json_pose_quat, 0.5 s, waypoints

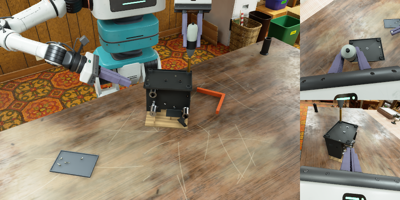R 450 -139 222, 23 84 -49, 97 -26 1, 2. L 451 113 325, 54 -23 -81, -40 -92 0, 37. Base. Camera 1245 -359 798, -73 28 -63, 37 93 -1
{"right": {"position": [0.450, -0.139, 0.222], "rotation": [0.303, -0.684, -0.529, -0.401], "gripper": 0.002}, "left": {"position": [0.451, 0.113, 0.325], "rotation": [0.063, 0.932, -0.194, 0.300], "gripper": 0.037}, "base": [0.000, 0.000, 0.000]}

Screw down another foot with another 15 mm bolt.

{"right": {"gripper": 0.000}, "left": {"position": [0.451, 0.113, 0.346], "rotation": [0.063, 0.933, -0.190, 0.301], "gripper": 0.027}}
